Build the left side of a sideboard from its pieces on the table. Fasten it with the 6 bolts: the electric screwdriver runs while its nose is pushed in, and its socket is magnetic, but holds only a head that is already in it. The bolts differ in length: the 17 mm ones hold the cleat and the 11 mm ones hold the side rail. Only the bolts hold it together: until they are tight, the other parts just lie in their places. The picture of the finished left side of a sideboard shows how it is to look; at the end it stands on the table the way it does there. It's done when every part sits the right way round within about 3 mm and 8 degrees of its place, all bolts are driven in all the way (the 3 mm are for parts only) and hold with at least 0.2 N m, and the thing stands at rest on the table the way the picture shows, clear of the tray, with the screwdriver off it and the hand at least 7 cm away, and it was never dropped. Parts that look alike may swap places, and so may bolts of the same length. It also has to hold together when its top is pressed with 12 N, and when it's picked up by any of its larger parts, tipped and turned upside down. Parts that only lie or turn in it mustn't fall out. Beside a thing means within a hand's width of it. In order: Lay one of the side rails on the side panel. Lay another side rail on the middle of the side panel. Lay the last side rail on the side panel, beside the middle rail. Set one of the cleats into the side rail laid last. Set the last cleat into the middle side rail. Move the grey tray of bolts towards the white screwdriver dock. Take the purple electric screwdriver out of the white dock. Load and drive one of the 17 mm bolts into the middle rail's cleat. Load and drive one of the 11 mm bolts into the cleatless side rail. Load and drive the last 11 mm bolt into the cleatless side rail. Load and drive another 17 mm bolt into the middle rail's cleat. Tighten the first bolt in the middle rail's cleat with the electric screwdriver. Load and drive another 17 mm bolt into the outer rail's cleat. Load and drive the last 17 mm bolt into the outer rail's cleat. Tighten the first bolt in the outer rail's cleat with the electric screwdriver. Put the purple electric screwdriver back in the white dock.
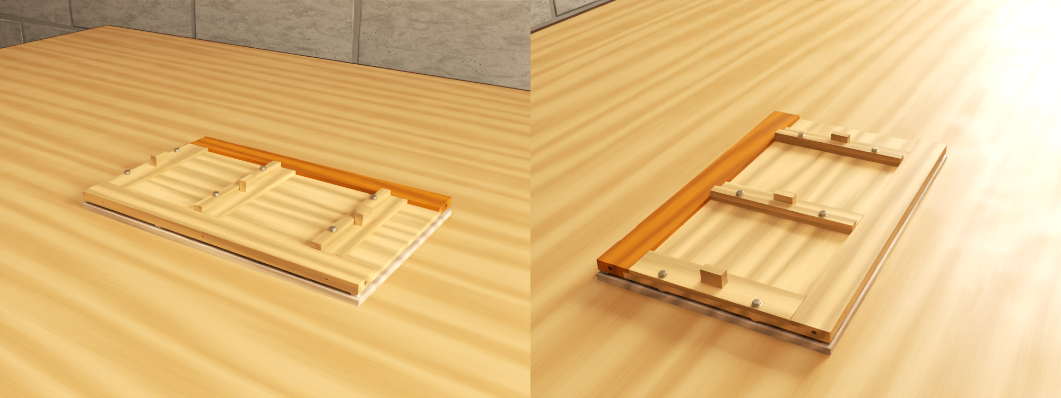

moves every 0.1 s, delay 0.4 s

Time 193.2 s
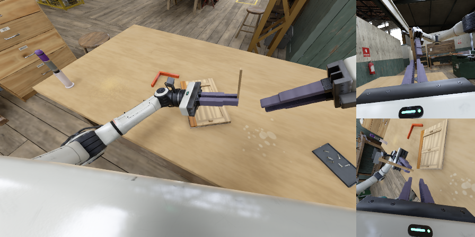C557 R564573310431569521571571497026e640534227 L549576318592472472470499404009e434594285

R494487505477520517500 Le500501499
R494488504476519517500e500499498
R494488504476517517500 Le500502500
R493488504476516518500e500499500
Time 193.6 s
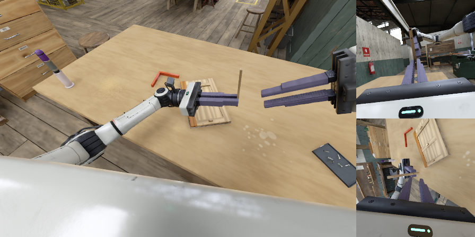C557 R561568312422558524543577452026e640535226 L549577318592472472470499404009e434594285

R492489505475515518500
R492490505474514518500
R491495504474513518500
R491497504476511516500
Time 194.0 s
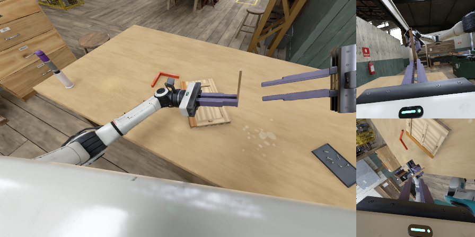C557 R558562314415546526506558419026e640535226 L549577318592472472470499405009e434595285

R491499503479508514500
R491500503485506511500
R490502503490504507500
R492502502495502504500
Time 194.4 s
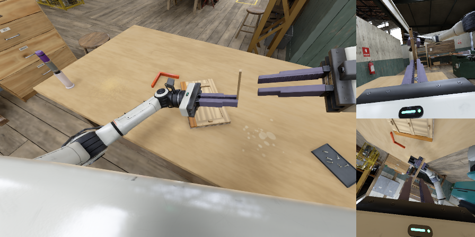C557 R554559316410534528478520404026e640536227 L549578318592472472470499405009e434595285

hold
R500500500500500500500
R500500500
hold
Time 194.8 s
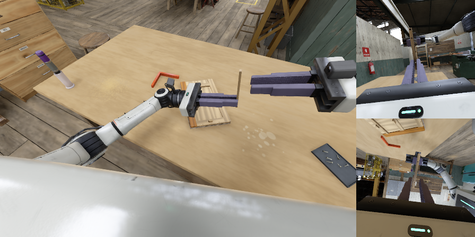C557 R550560317408528529470500405026e640537228 L549577318592472472470499405009e435595285

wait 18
R497500502
R493500504
R491501504
R491502504
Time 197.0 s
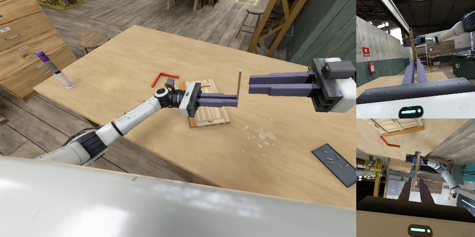C557 R550560317408528529470500405026e640537229 L549577318592472472470499405009e435595285

R492503503
R493502502
R495501501
R497500501499500500500
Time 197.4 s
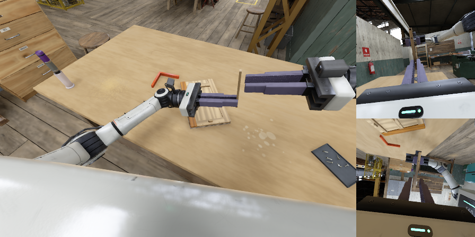C557 R547560319408528528470500405026e639538232 L549577318592472472470499405009e435595285

hold
R500500500
hold
R500500500500500500475
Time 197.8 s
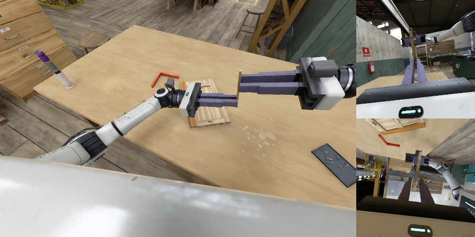C557 R544561320408528528470499405026e639538233 L549577318592472472470499405009e435595285

hold
hold
hold
hold
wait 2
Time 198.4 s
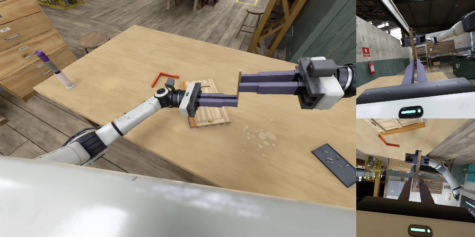C557 R544561320408528528470499405011e639538233 L549577318592472472470499405009e435595285

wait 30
L500500500500500500517
hold
hold
hold
hold
hold
L496501501
L489503502
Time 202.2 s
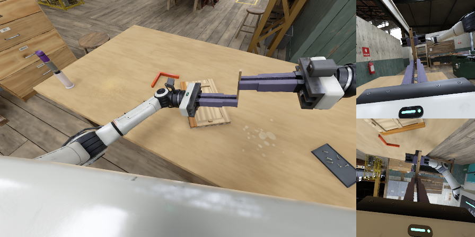C557 R544561320408528528470499405009e639538233 L549577318592472472470499405023e435595285

L479505504501500503500
L469507506503500508500
L462509505505500514500
L458510501506500520500
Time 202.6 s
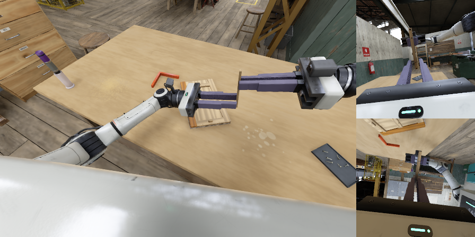C557 R544561320408528528470499405009e639538233 L546578318592472472470499404026e433595284

R503500499500500498500 L456511500508501524500
R509502499500500495500 L454512500508501525500
R507511505500499490500 L454512500508501525500e458459504
R498524514500497483500 L454513499508501525500
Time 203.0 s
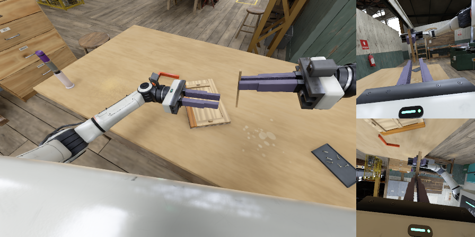C557 R544561320408528528470499405009e639538233 L530582320596494471471499404026e415588285

R492534522500496477500 L454513499508500525500
R490538525500496475500 L452513498508500525500
R489540525500496474500 L452512497508501524500
R488542525500495474500 L452512496507501524500
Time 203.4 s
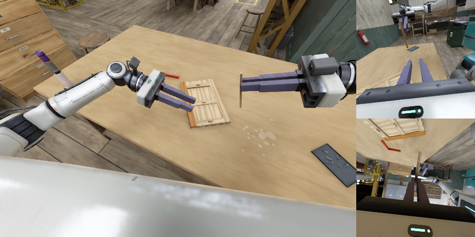C556 R546566322413542526473504404009e638537238 L510587320590534473471500404026e396570287

R488541525499494474500 L452513496507501525500
R488540524498494474500e462483553 L453513497508501525500
R488539524498493475500 L454513497508501525500
R488540525497492476500 L454514496508500525500
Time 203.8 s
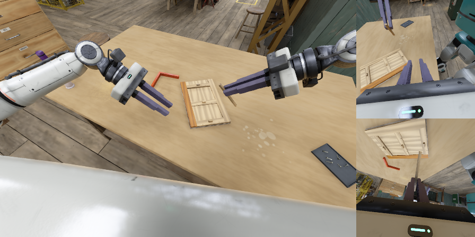C556 R541584333434572520484512402009e630533259 L489592318571568479471500404026e386557284

R488541525496493476500 L455514495507500525500
R488539524496493477500 L456512497507500524500
R491536518496493479500 L461510499507500521500
R494533511496493483500 L469508500505501518500
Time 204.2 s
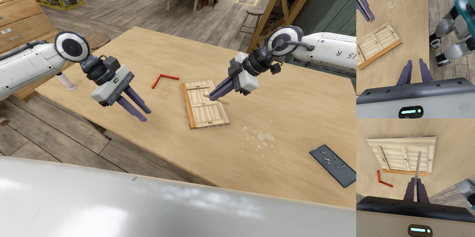C556 R535604345464593511500511401009e609530282 L468601316540591489471501404026e381550281

R496526506498495488500 L477506500504501513500
R498520502499497493500 L485505500502500508500
R499512500 L491502499501500505500
L497501500
